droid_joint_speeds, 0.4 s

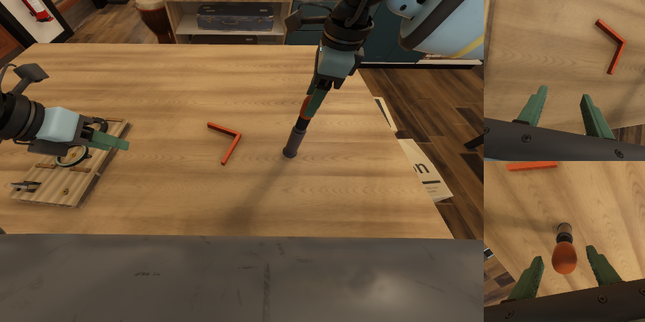R joints 132 36 -87 98 -80 96 -11, 522 -155 212, 1 4 -100, 97 -26 0, 64. L joints 122 82 -83 135 92 -70 -135, 421 289 170, 31 -31 -90, -17 -95 27, 50. Torso joints 348. Base. Camera 201 1 473, 51 1 -86, 1 -100 0

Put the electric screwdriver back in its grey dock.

[0.16, -0.06, 0.11, -0.13, 0.15, 0.20, -0.02, 0.42, 0.00, 0.00, 0.00, 0.00, 0.00, 0.00, 0.00, 0.55, 0.000, 0.000, 0.000, 0.000]
